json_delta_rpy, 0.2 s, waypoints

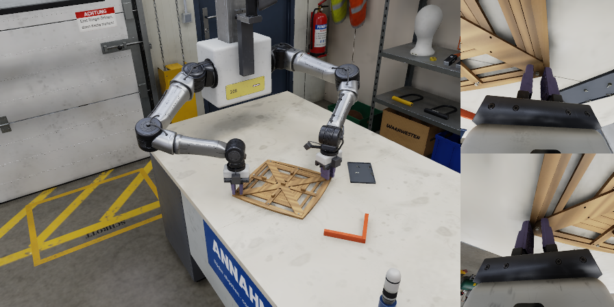R 466 -281 26, 0 0 -100, 56 83 0, 17. L 587 66 31, 0 0 -100, -7 100 0, 17. Base. Camera 1524 -851 896, -77 40 -51, 49 87 -6

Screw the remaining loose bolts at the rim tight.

{"right": {"position": {"x": -0.5, "y": -0.4, "z": -0.2}, "rotation": {"roll": 0.0, "pitch": 0.0, "yaw": 52.5}}, "left": {"position": {"x": -1.2, "y": -0.2, "z": -0.2}, "rotation": {"roll": 0.0, "pitch": -0.1, "yaw": 53.0}}}
